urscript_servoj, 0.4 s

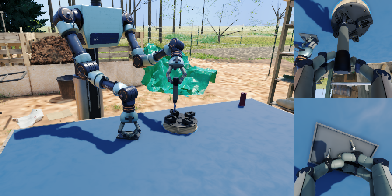R joints 27 -3 55 -2 -82 -52, 551 -213 761, 0 0 -100, 59 81 0, 0, tips 0 -6 129, 12 6 130, -12 4 130. L joints 28 -4 91 26 -94 -136, 622 96 1012, 35 -49 -80, 82 58 0, 27, tips 0 22 144, 12 -22 146, -12 -22 146. Torso joints 796. Base. Camera 1229 -867 1289, -62 72 -32, 76 65 0
servoj([0.4671, -0.0444, 0.9577, -0.0411, -1.4226, -0.9115]) # right
rq_move(255) # right
set_thumb([0.000, -0.006, 0.129]) # right
set_index([0.012, 0.006, 0.130]) # right
set_middle([-0.012, 0.004, 0.130]) # right
servoj([0.4852, -0.0686, 1.5852, 0.4617, -1.6474, -2.3737]) # left
rq_move(201) # left
set_thumb([0.000, 0.022, 0.144]) # left
set_index([0.012, -0.022, 0.146]) # left
set_middle([-0.012, -0.022, 0.146]) # left
set_torso([0.796])
set_base([0.000, 0.000, 0.0000])

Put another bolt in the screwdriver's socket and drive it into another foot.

servoj([0.4481, -0.0462, 1.0373, -0.0428, -1.4836, -0.9139]) # right
rq_move(254) # right
set_thumb([0.000, -0.005, 0.128]) # right
set_index([0.012, 0.004, 0.129]) # right
set_middle([-0.012, 0.003, 0.129]) # right
servoj([0.4845, -0.0679, 1.5879, 0.4636, -1.6487, -2.3725]) # left
rq_move(231) # left
set_thumb([0.000, 0.000, 0.135]) # left
set_index([0.012, -0.004, 0.140]) # left
set_middle([-0.012, -0.002, 0.138]) # left
set_base([0.000, 0.000, -0.0002])
